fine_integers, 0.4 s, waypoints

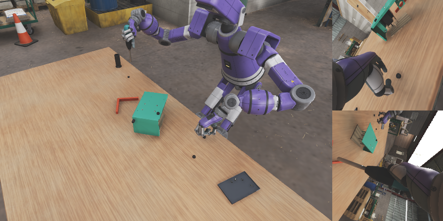R 567 -362 355, 94 -6 -34, 6 100 0, 0, tips 65 96 78, 21 36 85, 5 31 77, -12 23 56. L 463 258 32, 14 20 -97, -86 51 -2, 13, tips 17 -27 106, 17 -67 108, 6 -43 74, -10 -40 66. Base. Camera 1072 741 845, -46 -61 -65, -80 60 0
56689,-36207,35501,598,19185,-445,0,6484,9618,7813,2051,3554,8475,465,3115,7711,-1155,2270,5637,46347,25767,3209,-14435,25335,1510,1308,1719,-2682,10611,1725,-6658,10788,622,-4321,7400,-1005,-4009,6616,0,0,0

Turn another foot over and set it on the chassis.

56643,-36183,35577,595,19239,-449,0,6418,9549,7964,2100,3528,7563,484,3265,6883,-1129,2725,5080,45800,24794,1859,-12232,21574,4335,1368,1715,-2683,10603,1714,-6643,10779,621,-4331,7420,-1005,-3974,6616,-10,22,1
